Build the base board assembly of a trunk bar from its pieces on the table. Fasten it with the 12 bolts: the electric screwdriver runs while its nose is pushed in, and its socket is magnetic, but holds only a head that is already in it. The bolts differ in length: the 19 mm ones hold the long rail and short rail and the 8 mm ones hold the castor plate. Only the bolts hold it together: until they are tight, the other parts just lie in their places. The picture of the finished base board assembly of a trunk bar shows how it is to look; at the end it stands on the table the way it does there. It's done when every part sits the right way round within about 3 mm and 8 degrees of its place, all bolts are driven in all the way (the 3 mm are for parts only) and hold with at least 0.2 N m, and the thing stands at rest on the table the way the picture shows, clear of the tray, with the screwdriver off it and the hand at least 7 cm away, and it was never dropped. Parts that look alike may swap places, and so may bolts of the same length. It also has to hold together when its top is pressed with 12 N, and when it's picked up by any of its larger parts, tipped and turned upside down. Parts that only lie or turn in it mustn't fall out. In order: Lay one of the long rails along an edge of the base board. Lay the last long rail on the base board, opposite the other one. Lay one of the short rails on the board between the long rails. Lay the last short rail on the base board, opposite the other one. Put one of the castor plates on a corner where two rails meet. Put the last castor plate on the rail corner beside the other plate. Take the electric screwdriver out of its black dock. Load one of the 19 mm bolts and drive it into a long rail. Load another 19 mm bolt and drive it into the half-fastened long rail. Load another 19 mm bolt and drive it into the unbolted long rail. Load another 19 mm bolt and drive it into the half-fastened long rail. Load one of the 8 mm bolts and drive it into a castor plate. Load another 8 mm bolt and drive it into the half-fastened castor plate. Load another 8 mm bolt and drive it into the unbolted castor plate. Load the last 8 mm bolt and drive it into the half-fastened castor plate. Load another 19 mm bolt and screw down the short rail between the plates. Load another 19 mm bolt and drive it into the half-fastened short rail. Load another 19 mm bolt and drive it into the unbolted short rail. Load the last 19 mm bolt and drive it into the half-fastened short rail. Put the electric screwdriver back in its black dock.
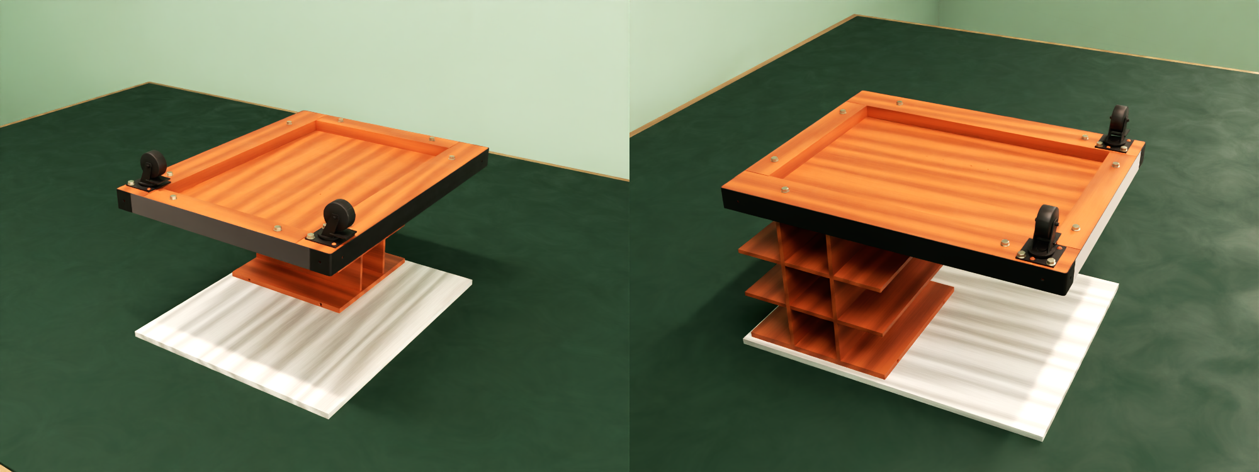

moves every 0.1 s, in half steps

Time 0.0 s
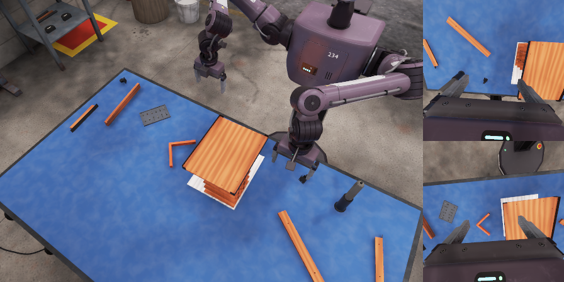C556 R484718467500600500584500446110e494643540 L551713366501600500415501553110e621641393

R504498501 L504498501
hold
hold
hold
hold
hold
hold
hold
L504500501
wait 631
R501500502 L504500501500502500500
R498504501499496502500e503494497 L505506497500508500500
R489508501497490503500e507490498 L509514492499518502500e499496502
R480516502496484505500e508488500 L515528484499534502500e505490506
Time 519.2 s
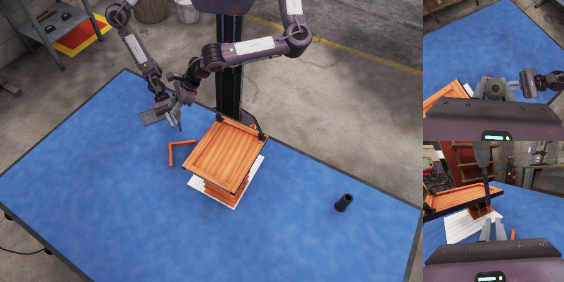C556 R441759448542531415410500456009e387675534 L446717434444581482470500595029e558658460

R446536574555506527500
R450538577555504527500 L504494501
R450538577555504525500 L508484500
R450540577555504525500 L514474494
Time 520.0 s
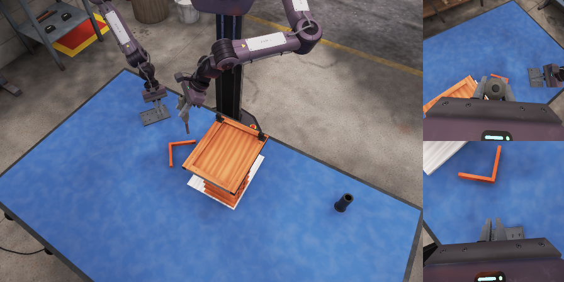C556 R418776481513594469408500462009e373653539 L457708423445581481467500594029e565654460

R453542572554502522500 L573472436500494500500
R457542566549502519500 L572472434499494502500
R472544546534502512500 L572474434500494500500
R486546525520500508500 L572478434500494500500
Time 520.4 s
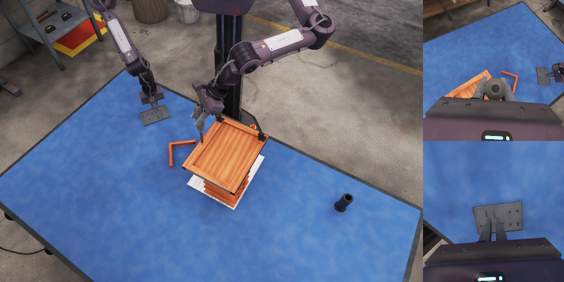C556 R410786493501600498407501463009e377656531 L473703408446581479463499593029e574649461

R497542511 L572482434500494500500
R501532504 L575488433500494500500
R501520502 L575494433498494499500
R502510501 L574498435498494499500
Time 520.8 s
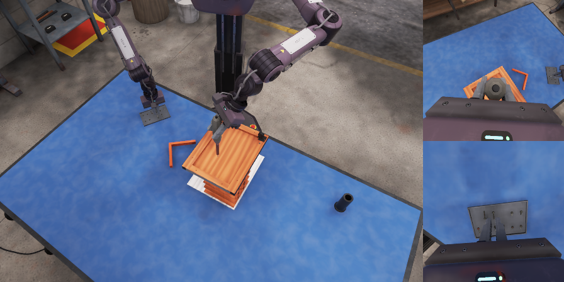C556 R410793494500600501407501462009e381661527 L488702392447581476459500591029e578646461

L572500434500494500500e497480495
Re503500489 L572502434500494500500
L566508441498494499500
L554516454498494499500
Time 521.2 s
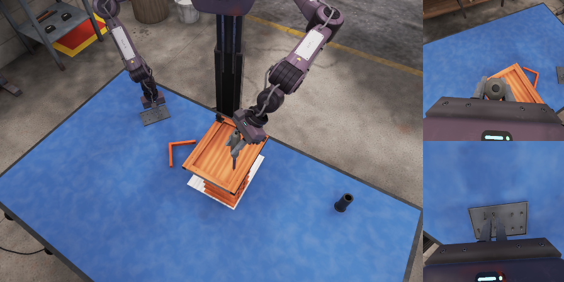C556 R410793494500600501407501462009e381661526 L503704378448581474455500589029e579643461

L533530474
L515538492
L503534503
L500522506
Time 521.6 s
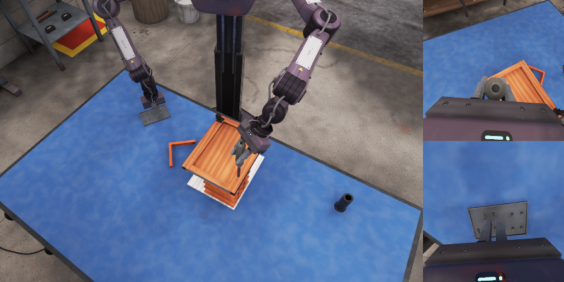C556 R410793494500600501407500462009e381661526 L506712375448581473454500589029e577646460

L501510504
L501504504
hold
hold
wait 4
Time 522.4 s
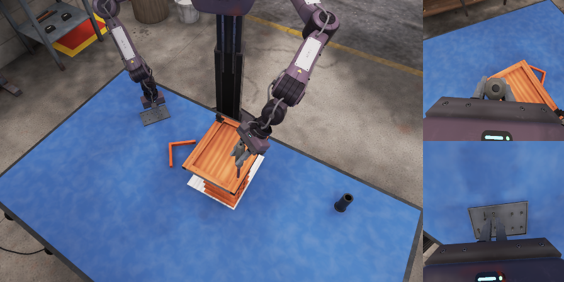C556 R410793494500600501407501462009e381661526 L506713375448581473454500589029e576647460

hold
hold
hold
hold
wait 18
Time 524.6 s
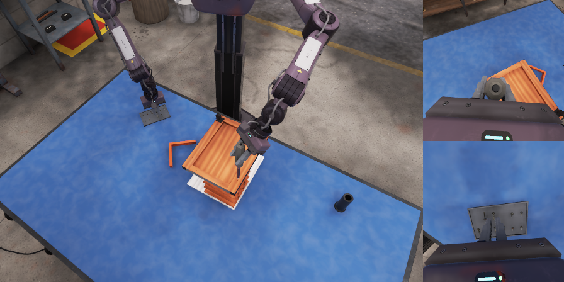C556 R410793494500600501407501462009e381661526 L506713375448581473454500589029e576647460

hold
hold
hold
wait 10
L501500504
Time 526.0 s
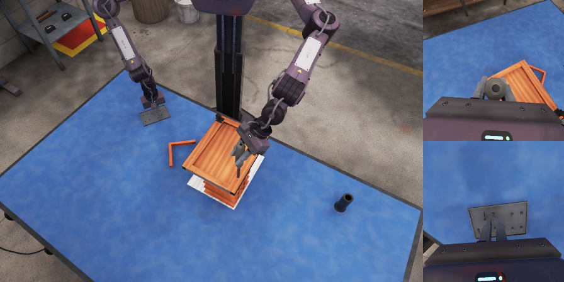C556 R410793494500600501407501462009e381661526 L506713375448581473454500589029e576647460

L501506504
L499510504
L499508504
L501504504
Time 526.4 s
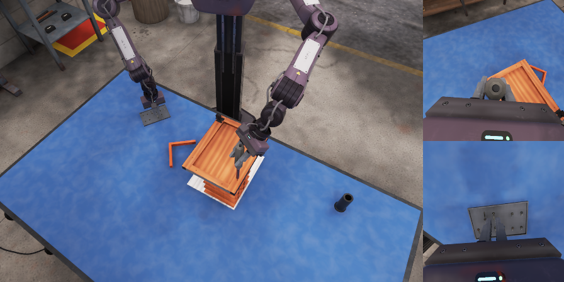C556 R410793494500600501407501462009e381661526 L505716375448581473454500589029e575648460

L503502505
L503500505
L503498505
L503498505
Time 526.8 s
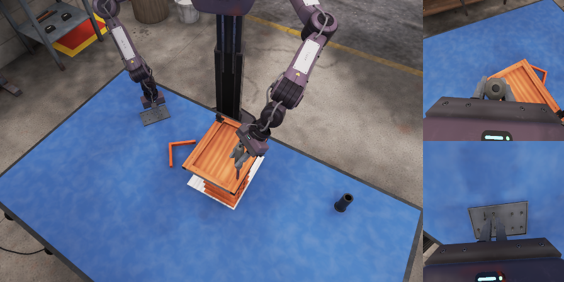C556 R410793494500600501407501462009e381661526 L505717375448581473454500589029e575648461

L500498506
L498498506
L498498501502500501500
L500496500
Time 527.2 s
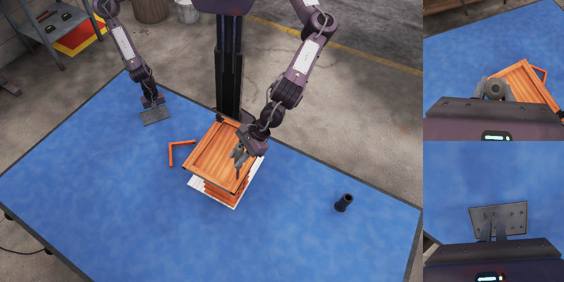C556 R410793494500600501407500462009e381661526 L505717375448581473454500589029e575648460

L504496501
L505496504
L505496506
L504496507
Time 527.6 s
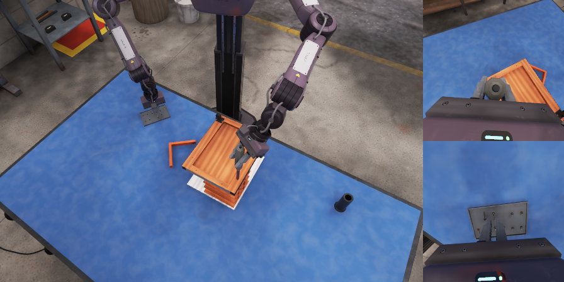C556 R410793494500600501407501462009e381661526 L505717375448581474454499589029e575648460

L502498507
L499498504
L499498504
hold
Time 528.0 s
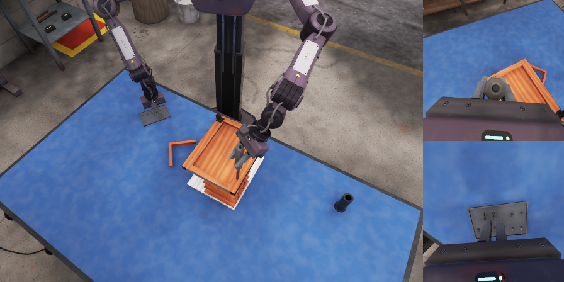C556 R410793494500600501407501462009e381661526 L505717375448581474454499589029e575648460

hold
hold
hold
hold
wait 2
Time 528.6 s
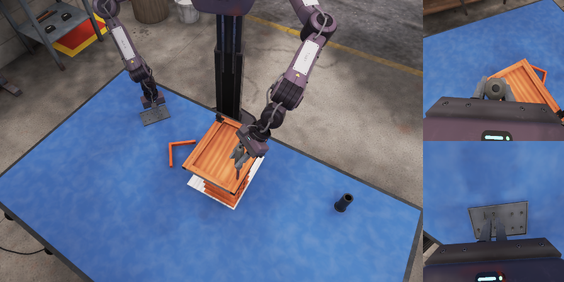C556 R410793494500600501407501462009e381661526 L505717375448581474454499589029e575648460

hold
hold
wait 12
L501498504
L501504504
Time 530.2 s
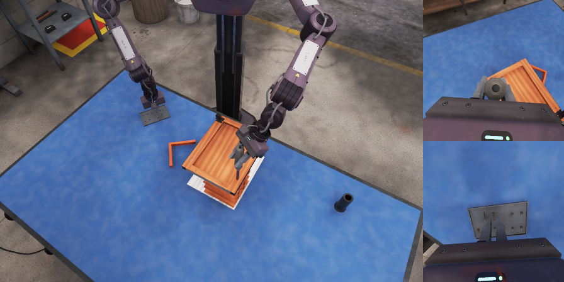C556 R410793494500600501407501462009e381661526 L505718375448581474454499589029e575648460

L501512504
L501514504
L501512504
L503512505
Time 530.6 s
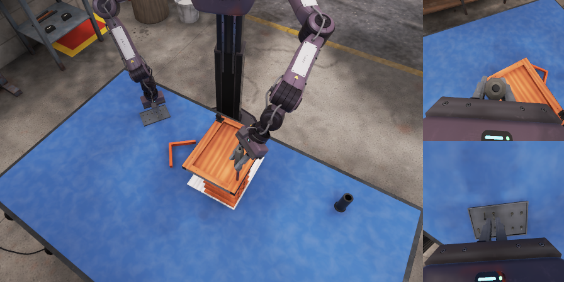C556 R410793494500600501407500462009e381661526 L505720375448581474454500589029e574649460

L503514505
L503514505
L501514504
hold
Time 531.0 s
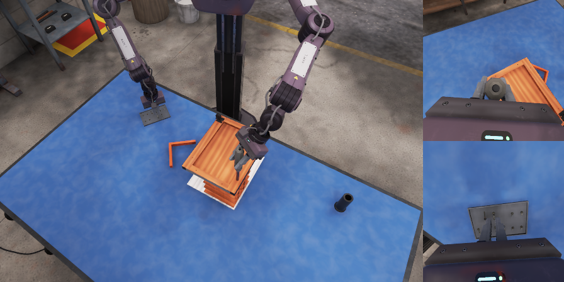C556 R410793494500600501407500462009e381661526 L505720375448581473454500589029e573650460

hold
L503512505
hold
L503510505
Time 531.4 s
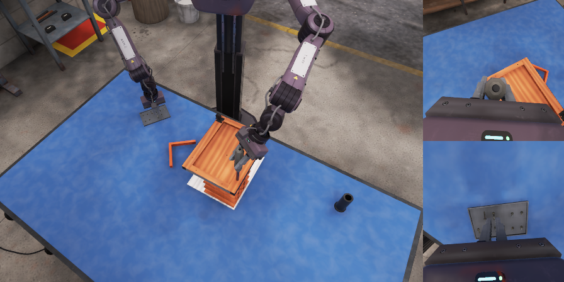C556 R410793494500600501407501462009e381661526 L505720375448581474454500589029e573650460

hold
hold
hold
Le482524503
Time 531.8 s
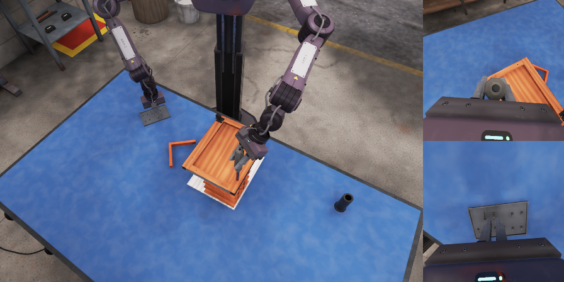C556 R410793494500600501407500462009e381661526 L505720375448581474454500589029e573650460

hold
R499506502
R499516502
R501522502 L503510505
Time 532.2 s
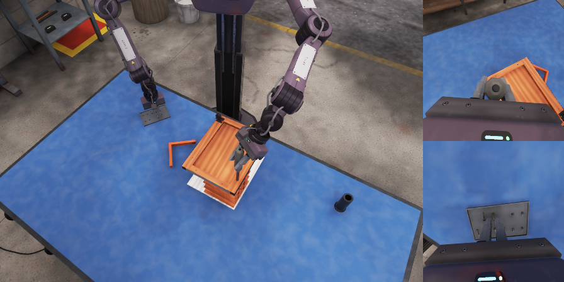C556 R409795494500600501407500462009e382662525 L505721375448581474454500589029e572652461

R502522501 L503512505
R500516500
R500508500 L501512504
R500504500
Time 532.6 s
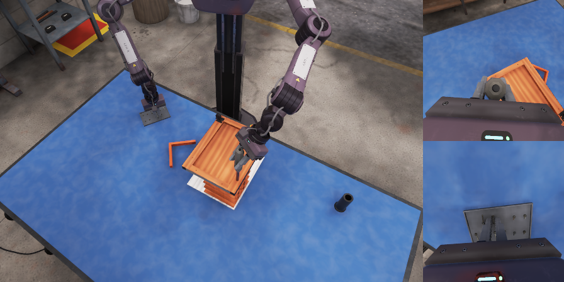C556 R409799494500600501407501462009e384664524 L505721375448581474454500589029e572652461

L503514505
hold
hold
hold
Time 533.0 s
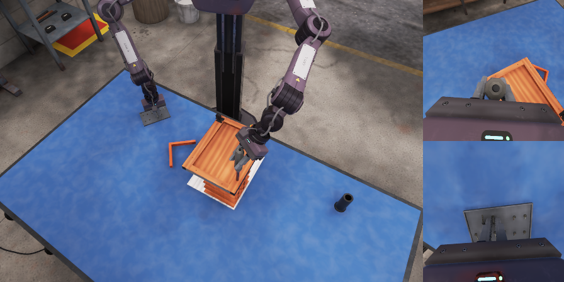C556 R409799494500600500407500462009e384665524 L505721375448581474454500589029e572652461

hold
L501512504
hold
hold
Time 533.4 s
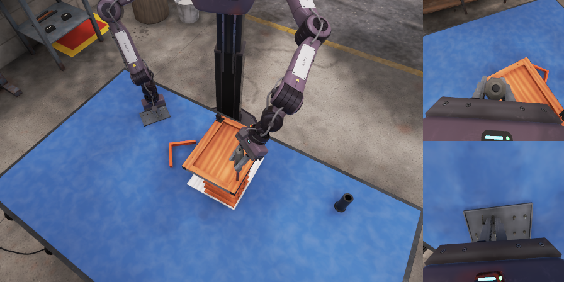C556 R409799494500600500407500462009e384665524 L505721375448581474454500589029e571652461

hold
hold
hold
hold
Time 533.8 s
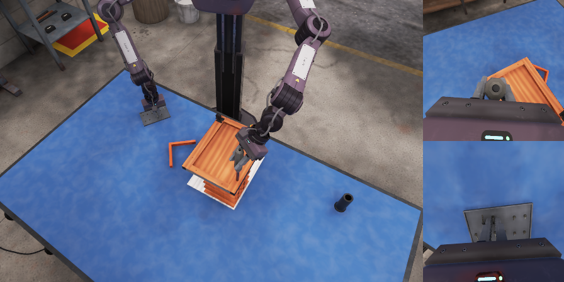C556 R409799494500600501407500462009e384665524 L505721375448581474454500589029e571652461

hold
hold
R502500501500500500497
hold
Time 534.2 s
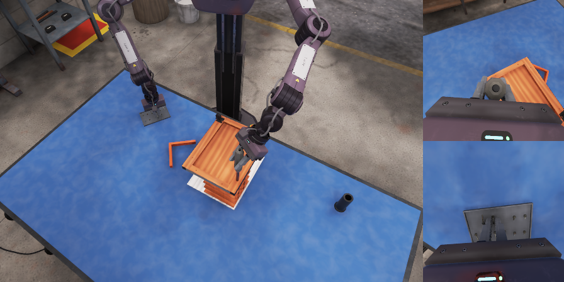C556 R409799494500600501407500462009e384665524 L505721375448581474454500589029e571652461

hold
R502500501500500500507 L503510505
R502500501500500500497
hold
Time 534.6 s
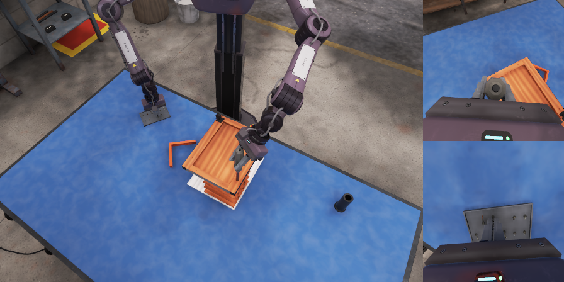C556 R410799494500600500407500462003e384665524 L505721375448581474454500589029e572652461

hold
R499500502500500500507
R498500501500500500507
R499500502500500500497
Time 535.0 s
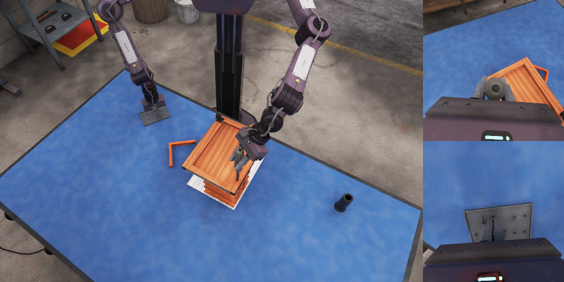C556 R410799494500600501407501462002e384665525 L505721375448581474454499589029e572653461

hold
hold
R500500500500500500507
R500496500
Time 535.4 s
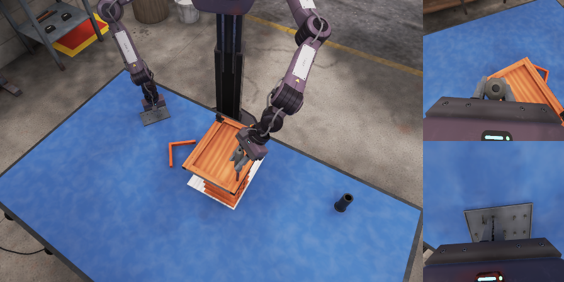C556 R410799494500600500407501462002e384665525 L505722375448581474454499589029e572653461

R500490500 L503510505
R500484500
R502478501
R501476502
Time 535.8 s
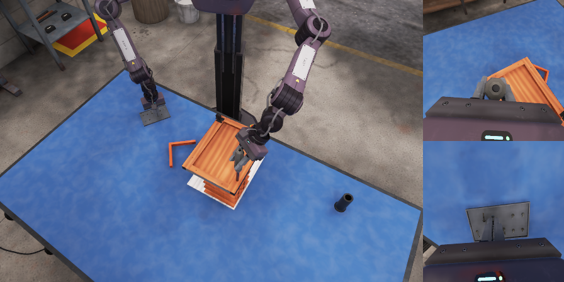C556 R410795494500600500407501462002e382662525 L505722375448581474454499589029e572653461

R499478502 L503510505
hold
R502496501
hold
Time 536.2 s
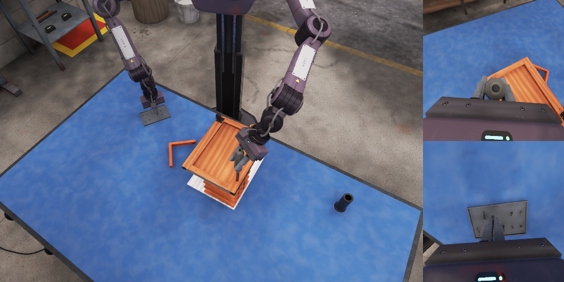C556 R410793494501600500407501462002e381661526 L505722375448581474454500589029e572653461

hold
hold
hold
hold
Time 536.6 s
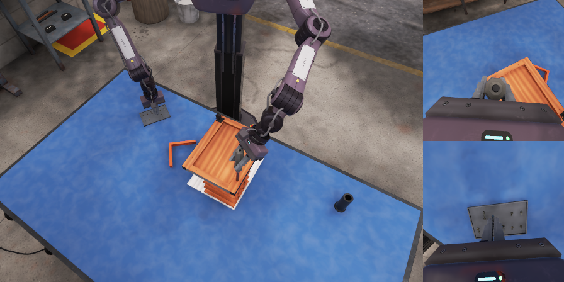C556 R410793494500600500407501462002e381661526 L505722375448581474454499589029e572653461

L501510504
L501512504
hold
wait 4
R500498500
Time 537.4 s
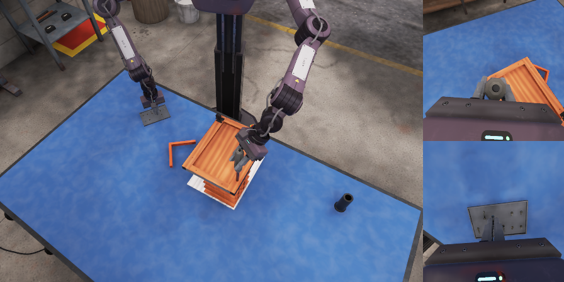C556 R409793494500600500407501462002e381661526 L505722375448581474454500589029e571653461

hold
hold
hold
hold
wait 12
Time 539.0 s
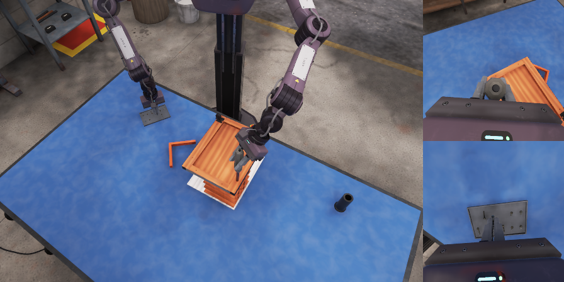C556 R409793494500600500407501462002e381661526 L505722375448581474454500589029e571653461

hold
hold
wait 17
R502496501 L503504505
R502488501 L503494505
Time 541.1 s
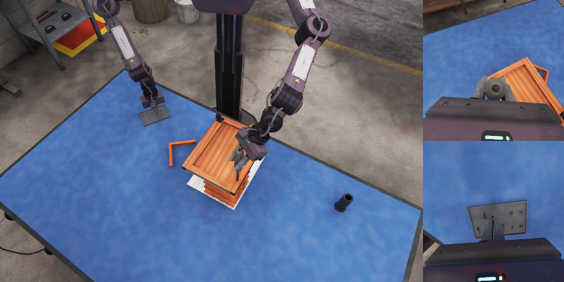C556 R410792494501600500407501462002e381661526 L505721375448581474454500589029e571653461

R500476500 L501476502
R502464501 L502454501502500501500
R508454494492500498500 L499432504
R515452486485500493500 L497432511
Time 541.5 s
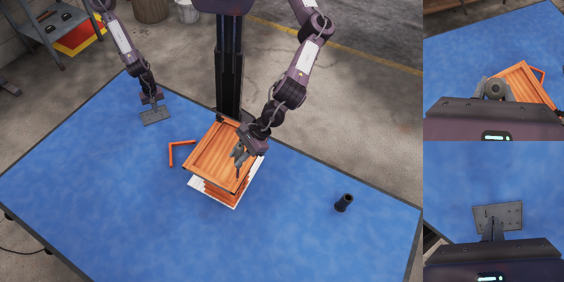C556 R410784492502600497407500462002e378656529 L505712375448582475454499589029e573649460

R526454470477498487500 L481442528500502500500
R535456452468496482500 L461454545500504500500
R541456441460496480500 L445466559500504500500
R544456438456498478500 L438474567500506500500
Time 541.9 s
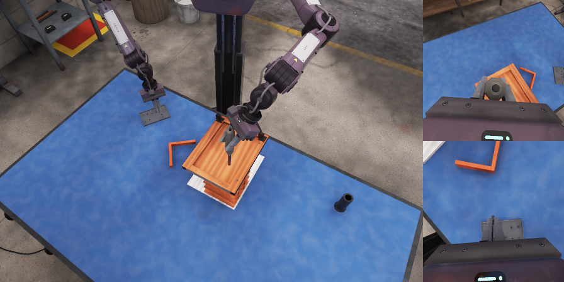C556 R418774481515595472409503460002e373651537 L495703385448582476456499590029e576649461

R546456439454498478500 L433478570500506500500e496504499
R546456437454498478500 L432482572500506500500
R546460439454498478500 L432484572499506502500
R546462439453496477500 L433488570499506502500
